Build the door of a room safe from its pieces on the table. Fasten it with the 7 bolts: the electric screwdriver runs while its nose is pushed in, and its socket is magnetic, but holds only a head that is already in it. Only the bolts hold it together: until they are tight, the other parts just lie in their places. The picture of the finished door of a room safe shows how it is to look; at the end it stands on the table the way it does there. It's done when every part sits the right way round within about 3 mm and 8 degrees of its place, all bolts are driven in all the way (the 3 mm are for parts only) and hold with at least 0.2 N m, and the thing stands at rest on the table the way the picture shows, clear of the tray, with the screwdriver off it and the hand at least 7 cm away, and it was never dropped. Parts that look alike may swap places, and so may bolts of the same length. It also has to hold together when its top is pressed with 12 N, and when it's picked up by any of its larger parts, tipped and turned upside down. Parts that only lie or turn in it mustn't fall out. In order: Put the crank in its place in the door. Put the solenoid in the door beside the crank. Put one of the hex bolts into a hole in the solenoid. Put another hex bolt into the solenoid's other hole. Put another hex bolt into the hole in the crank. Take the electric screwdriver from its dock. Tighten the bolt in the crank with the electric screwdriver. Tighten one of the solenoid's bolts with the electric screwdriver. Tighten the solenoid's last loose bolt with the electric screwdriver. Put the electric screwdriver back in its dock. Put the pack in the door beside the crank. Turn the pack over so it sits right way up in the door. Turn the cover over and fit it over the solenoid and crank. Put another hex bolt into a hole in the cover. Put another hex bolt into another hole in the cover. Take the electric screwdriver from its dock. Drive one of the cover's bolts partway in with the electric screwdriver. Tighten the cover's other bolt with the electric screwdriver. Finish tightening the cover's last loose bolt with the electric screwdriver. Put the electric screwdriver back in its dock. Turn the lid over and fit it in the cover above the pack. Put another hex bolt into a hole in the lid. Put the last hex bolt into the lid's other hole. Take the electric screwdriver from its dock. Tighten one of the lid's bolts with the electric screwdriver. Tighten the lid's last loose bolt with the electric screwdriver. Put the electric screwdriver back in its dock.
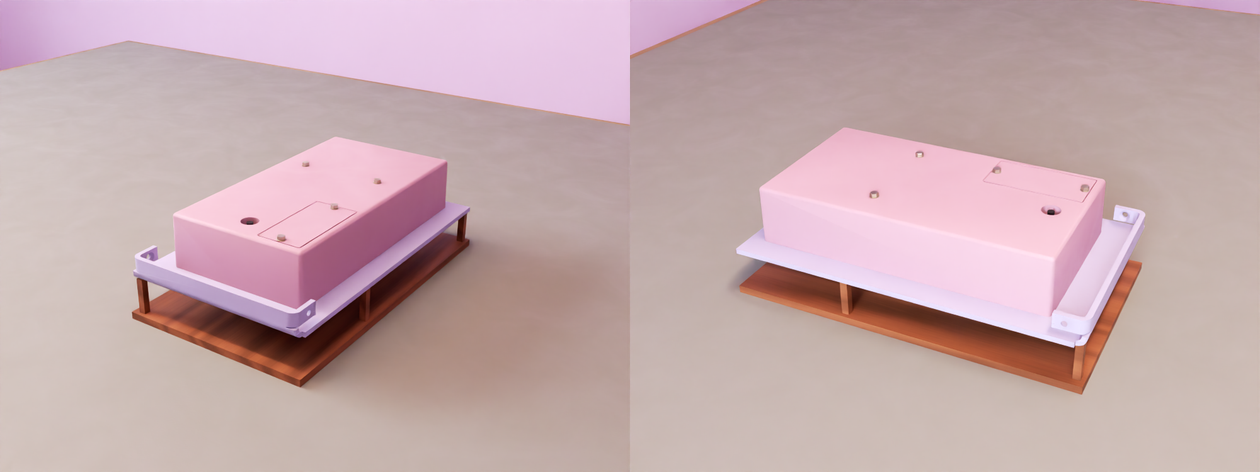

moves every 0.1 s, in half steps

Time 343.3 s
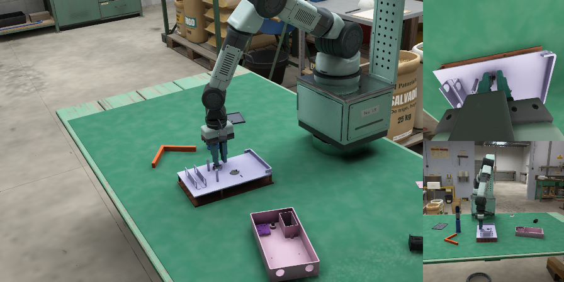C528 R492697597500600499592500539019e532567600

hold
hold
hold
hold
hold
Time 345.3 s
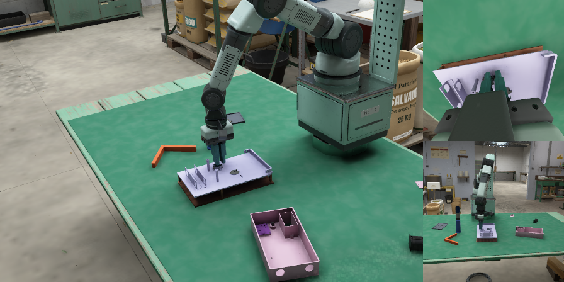C528 R491697597500600499592500539011e532568600

hold
hold
hold
hold
hold
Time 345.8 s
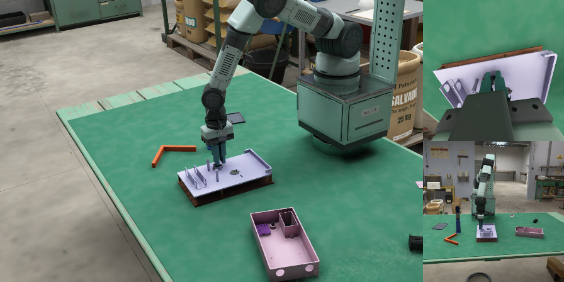C528 R491697597500600499592500539011e532568600

hold
hold
hold
hold
hold
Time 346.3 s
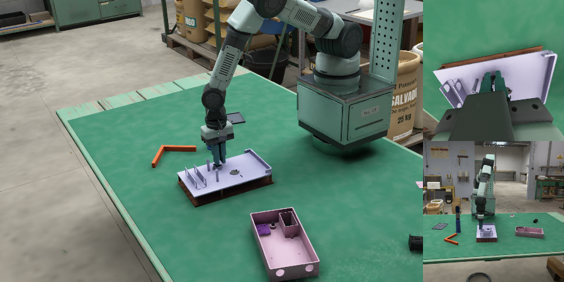C528 R491697597500600499592500539011e532568600

hold
hold
hold
hold
hold
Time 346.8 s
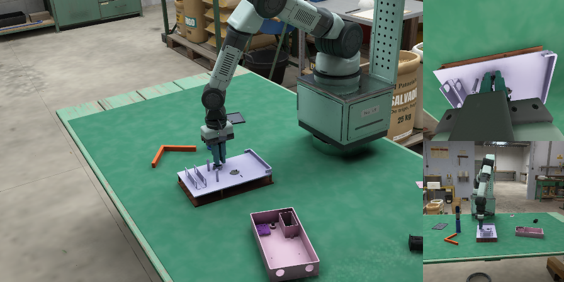C528 R491697597500600499592500539011e532568600

hold
hold
hold
hold
hold
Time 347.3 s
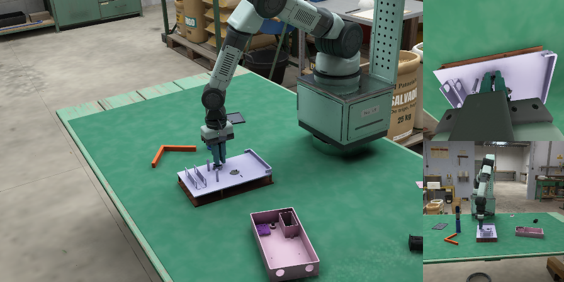C528 R491697597500600499592500539011e532568600

hold
hold
hold
hold
hold
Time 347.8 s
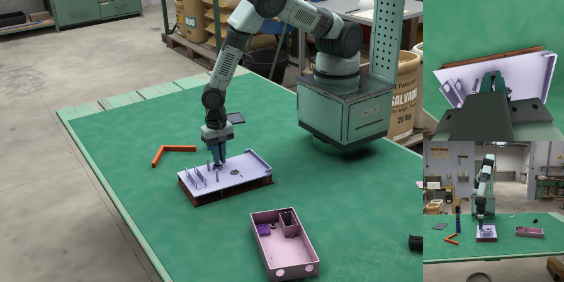C528 R491697597500600499592500539011e532568600

hold
hold
hold
hold
hold
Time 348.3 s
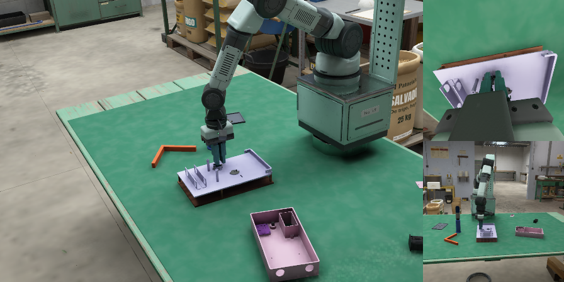C528 R491697597500600499592500539011e532568600

hold
hold
hold
hold
hold
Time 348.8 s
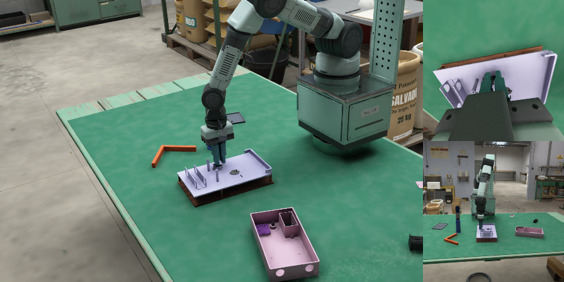C528 R491697597500600499592500539011e532568600

hold
hold
hold
hold
hold
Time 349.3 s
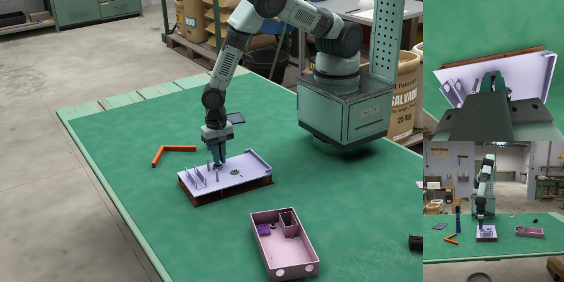C528 R491697597500600499592500539011e532568600

hold
hold
hold
hold
hold
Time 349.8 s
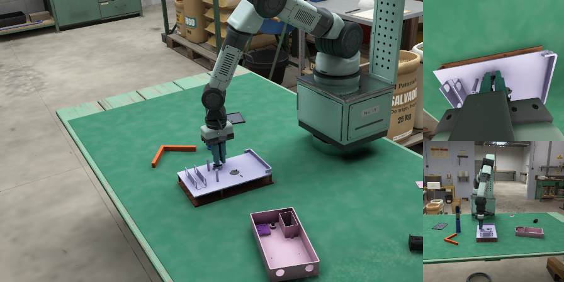C528 R491697597500600499592500539011e532568600

hold
hold
hold
hold
hold
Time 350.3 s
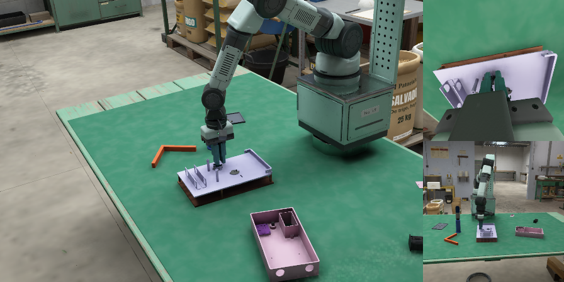C528 R491697597500600499592500539011e532568600

hold
hold
hold
hold
hold
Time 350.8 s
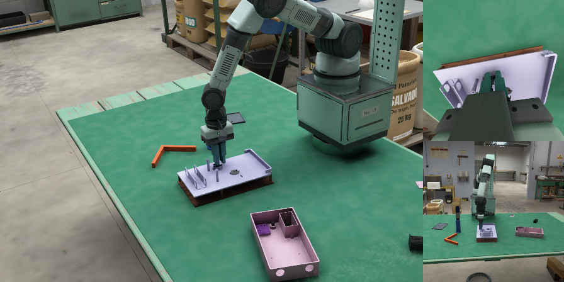C528 R491697597500600499592500539011e532568600

hold
hold
hold
hold
hold
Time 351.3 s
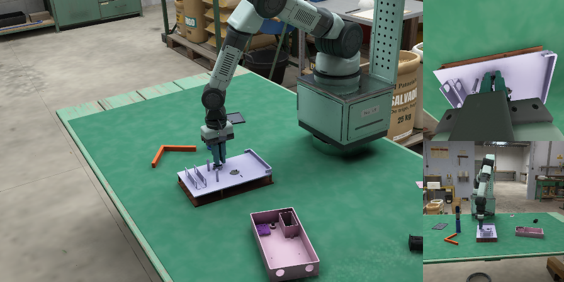C528 R491697597500600499592500539011e532568600

hold
hold
hold
hold
hold
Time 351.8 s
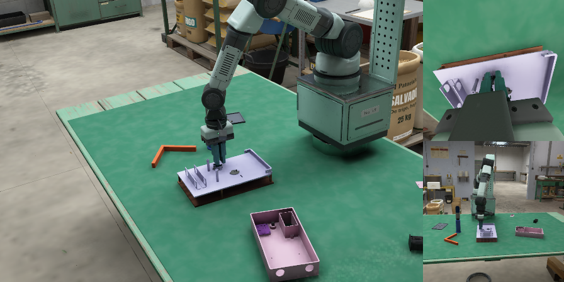C528 R491697597500600499592500539011e532568600

hold
hold
hold
hold
hold
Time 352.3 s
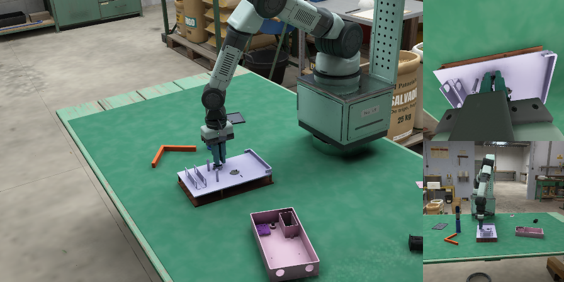C528 R491697597500600499592500539011e532568600

hold
hold
hold
hold
hold
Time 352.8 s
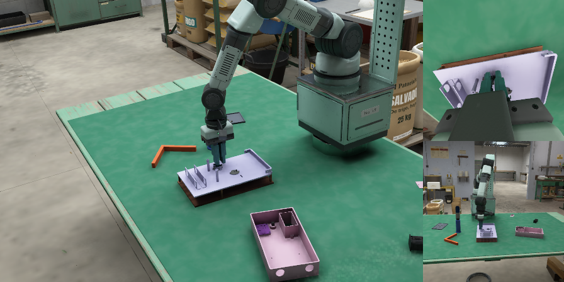C528 R491697597500600499592500539011e532568600

hold
hold
hold
hold
hold
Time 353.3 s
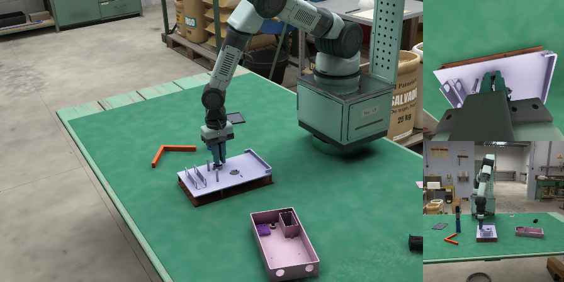C528 R491697597500600499592500539011e532568600

hold
hold
hold
hold
hold
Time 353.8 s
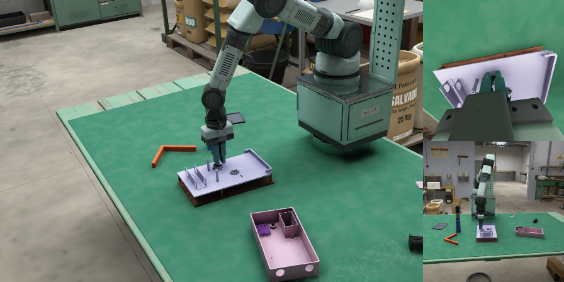C528 R491697597500600499592500539011e532568600

hold
hold
hold
hold
hold
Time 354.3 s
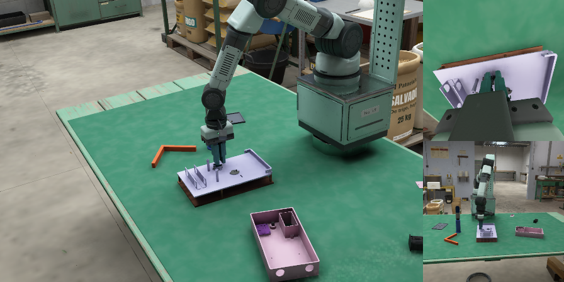C528 R491697597500600499592500539011e532568600

hold
hold
hold
hold
hold
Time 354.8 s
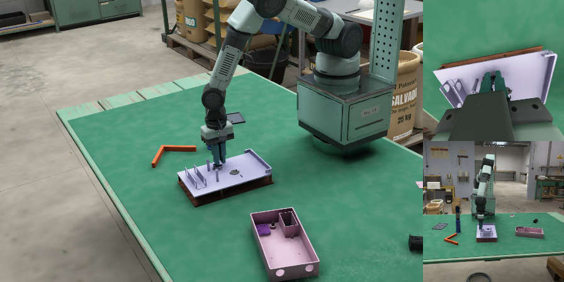C528 R491697597500600499592500539011e532568600

hold
hold
hold
hold
hold
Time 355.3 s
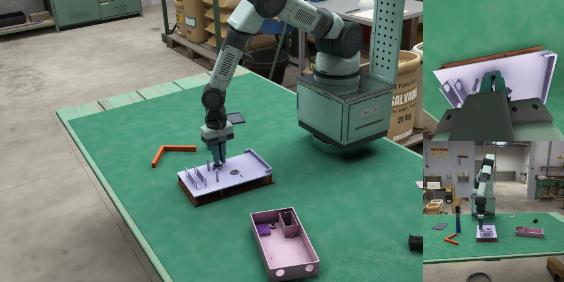C528 R491697597500600499592500539011e532568600

hold
hold
hold
hold
hold
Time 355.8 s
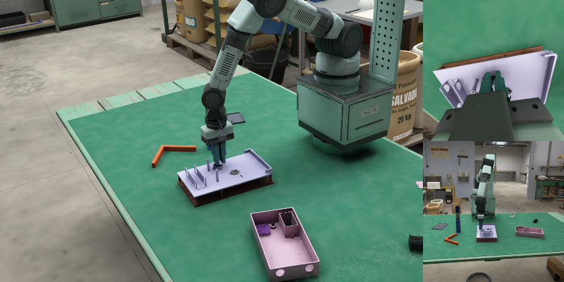C528 R491697597500600499592500539011e532568600

hold
hold
hold
hold
hold
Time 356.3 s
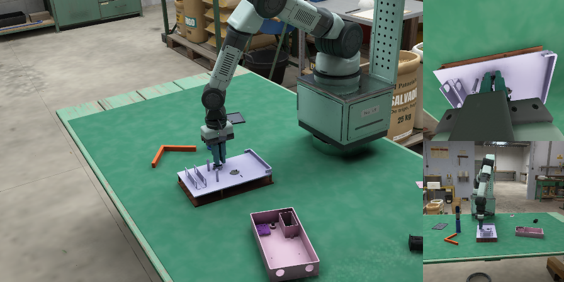C528 R491697597500600499592500539011e532568600

hold
hold
hold
hold
hold
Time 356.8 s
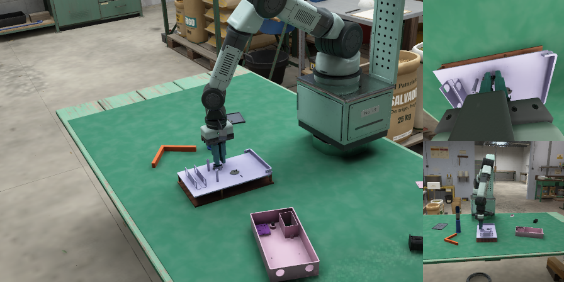C528 R491697597500600499592500539011e532568600

hold
hold
hold
hold
hold
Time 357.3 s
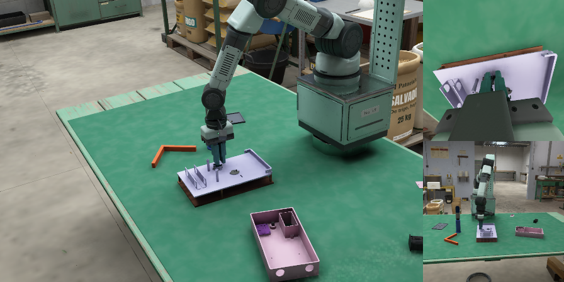C528 R491697597500600499592500539011e532568600

hold
R500492500
R502474500
R502450500
R502424498
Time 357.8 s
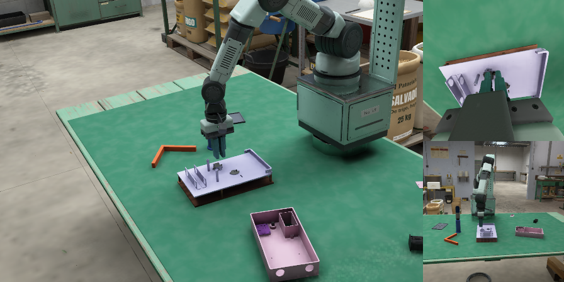C528 R492690597500600499592500539011e534564600

R500406498500500500513
R496396501
R497394509502498498500
R497394519502492498500
R495406540500486500500
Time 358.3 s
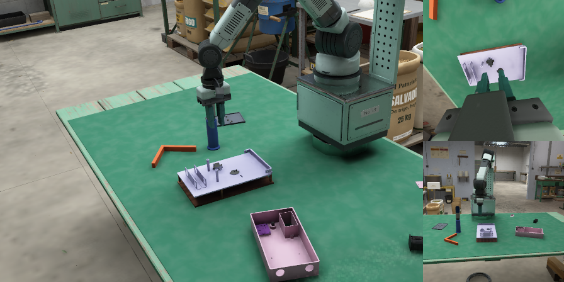C528 R491662600501600499591500542024e548548605

R491426563500478500500
R488444583502472500500
R488452594500470500500
R489458599500468500500
R488464604500466500500
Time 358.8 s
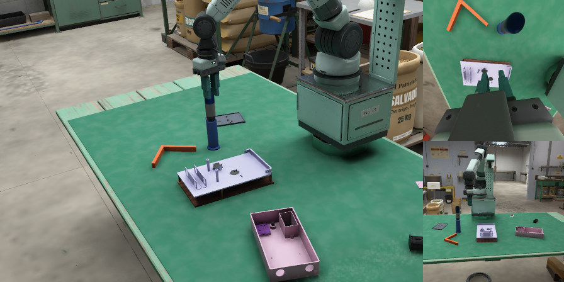C528 R489648621500600499578500562024e552538621

R491470607502464500500
R495478611502464500500
R501490608500464500500
R503496609500462500500
R507502608500462500500
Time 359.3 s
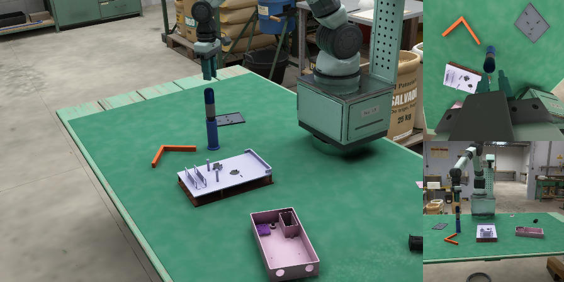C528 R488644653500600500550500587024e551536636

R508508604500462500500
R510516604502464500500
R514526603502464502500
R516532603500466502500
R519538604500466500500
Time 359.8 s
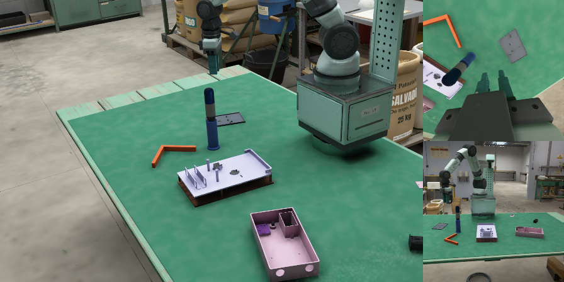C528 R491650681500600500519500598024e547538650

R517544596500468500500
R518554592500468500500
R514568577500474500500
R510586555502482500500
R508598531502490502500
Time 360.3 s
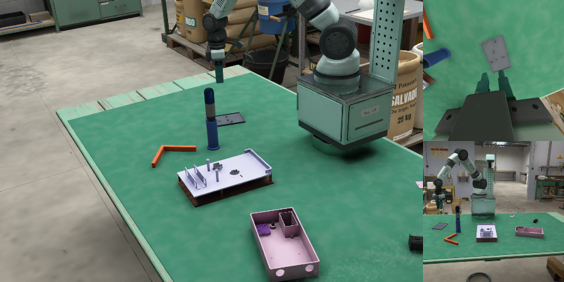C528 R495668701500600500496500600024e538547666

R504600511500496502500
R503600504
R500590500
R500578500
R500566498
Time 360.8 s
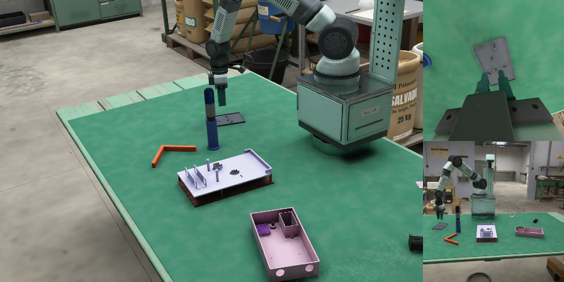C528 R496693702500600500495500600024e527562675

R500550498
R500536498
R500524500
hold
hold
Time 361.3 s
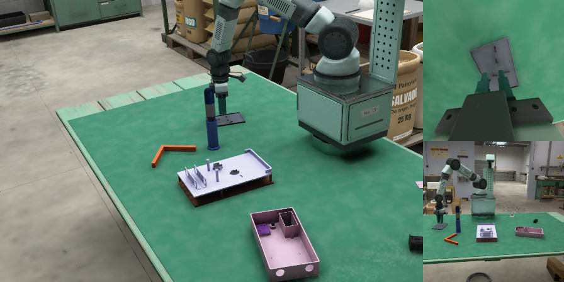C528 R496700702499600500495500600024e524568678

hold
hold
R500500500
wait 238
R500490500
R500474500
R498468500500492498500
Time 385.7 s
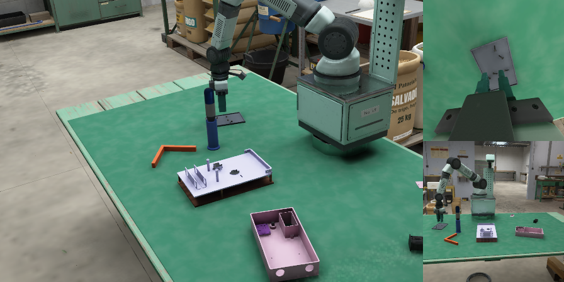C528 R496696702499600500494500600024e525566677

R495472505501482496500
R493486507501474494500
R494500509503468491500
R494508509502466489500
R492512510503464491500
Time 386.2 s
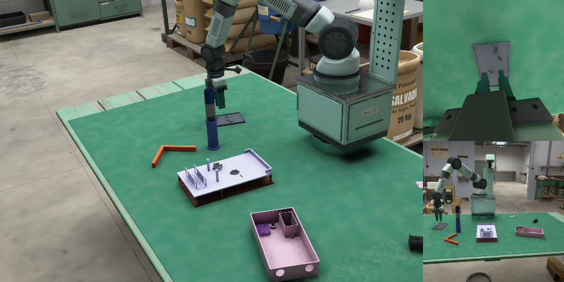C528 R494695704507600502468500595024e524566675

R492512512503464491500
R492512512505464491500
R492512512505466491500
R492510512505468493500
R494508511505470495500
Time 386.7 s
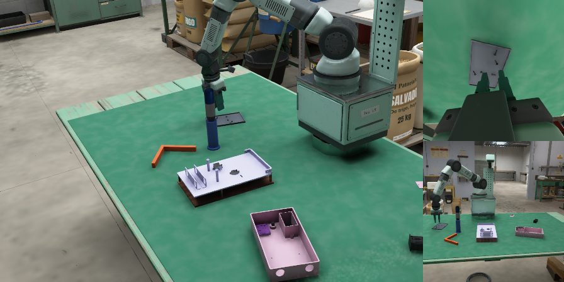C528 R492698707512599509440500580024e520571674

R494508509505472495500
R491506508505476495500
R493506505504480497500
R497504505504486497500
R499504504502490498500
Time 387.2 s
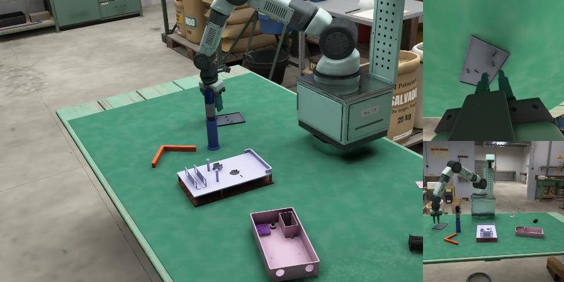C528 R490699709513598515426500568024e518573672

R498502502502492500500
hold
R498500500500500500500
hold
hold
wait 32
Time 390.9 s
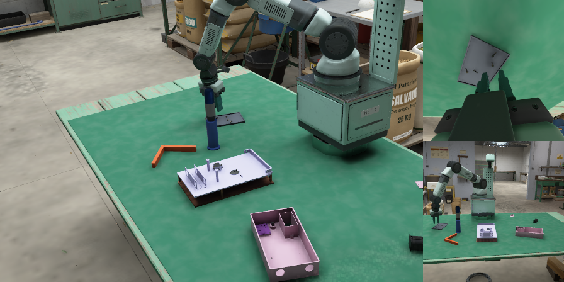C528 R490699709513598516424500565024e518574672

R502506502500500500488
R503518504
R503530506
R505534505
R505530505
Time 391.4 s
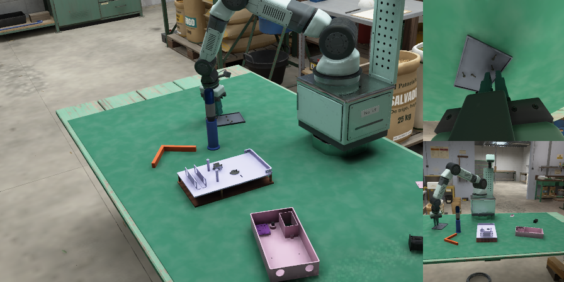C528 R491706710513598516424500565012e516578674

R503524504
R502516502
hold
hold
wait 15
R500502502
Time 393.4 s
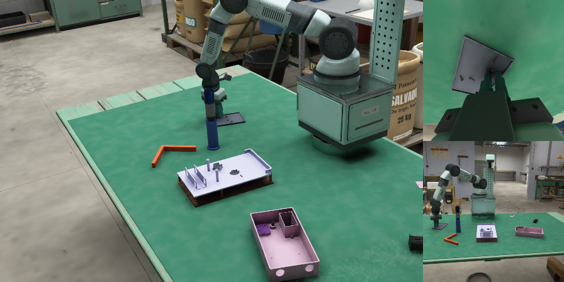C528 R491708710513598516424500565012e515581675

R500504502
hold
R500502500
R500504500
hold
hold
R500502500
hold
R500502500500500500489
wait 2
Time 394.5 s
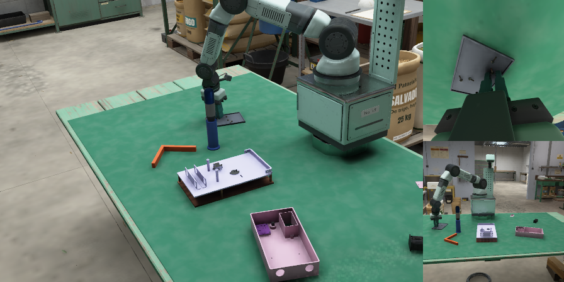C528 R491709711513598516424500565011e515581675

hold
hold
hold
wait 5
Re504500513
hold
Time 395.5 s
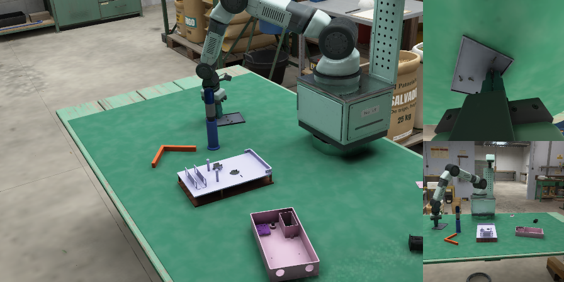C528 R491709711513598516424500565006e516581676

hold
hold
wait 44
R502494500
R502476500
R500450502
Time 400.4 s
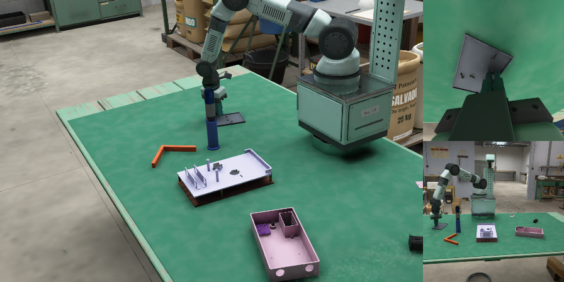C528 R491705711513598516424500565006e517579676

R500426502
R500410500
R502404498
R500398500
R500392502
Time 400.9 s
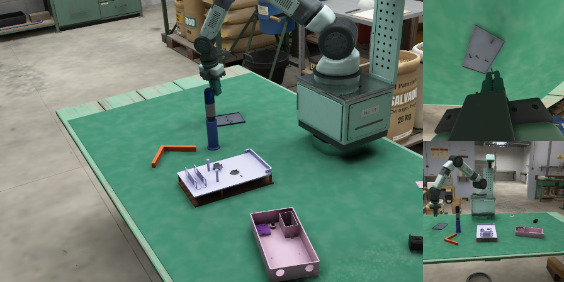C528 R491680711513598516424499565006e526562673

R498388500
R498392498
R499394492500502498500
R498396486500508498500
R494404467502520498500
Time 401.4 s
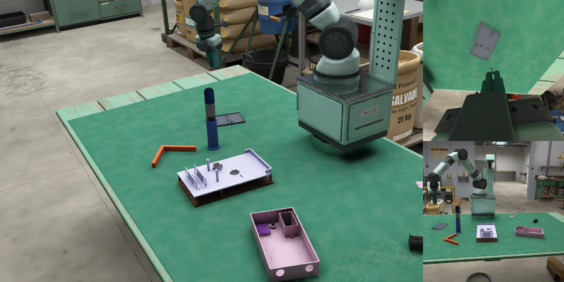C528 R491651708514598515427500568006e539546668

R489420439502534498500
R485436417501542496500
R485442405503550495500
R487450403503554495500
R487452405501556496500
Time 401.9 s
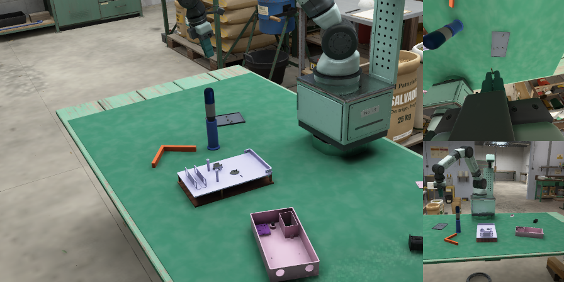C528 R488635685523597510462499593006e542541655

R488456409501556494500
R487456405501556492500
R490462400500556488500
R494472399499558482500
R497482395497560474500
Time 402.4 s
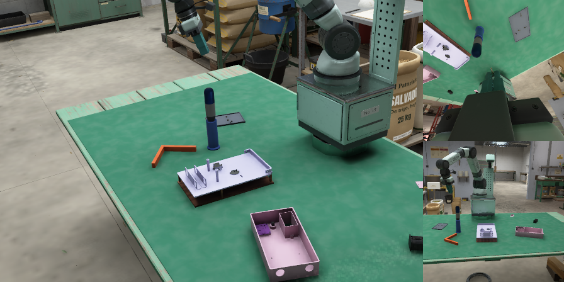C528 R485625662533594497509500600006e540542646

R501488394493558471500
R503494392488558470500
R503498392487558470500
R503500392483558471500
R501500392479558475500
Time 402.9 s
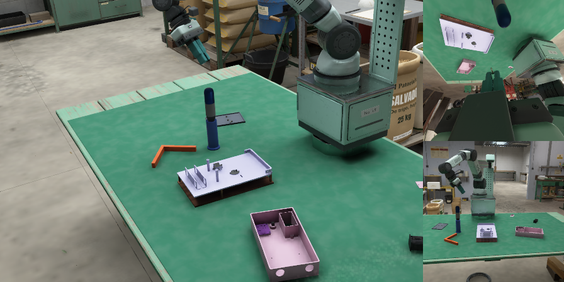C528 R486623630548579462563499578006e533548641

R503508394475556476500
R508518395469556475500
R508528399466554478500
R507532401462554480500
R507536401460554483500
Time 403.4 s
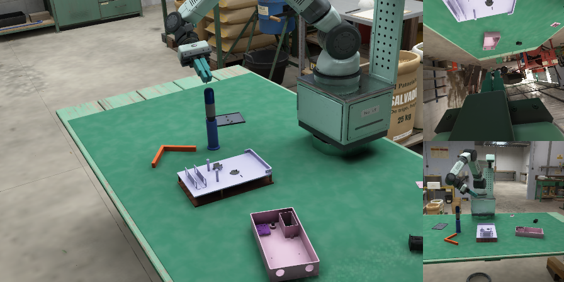C528 R488629602534551421592499539006e532549641

R507538405459552487500
R508540407460552491500
R505538416461550497500e479522494
R501542429465544500500
R501554435470540501500
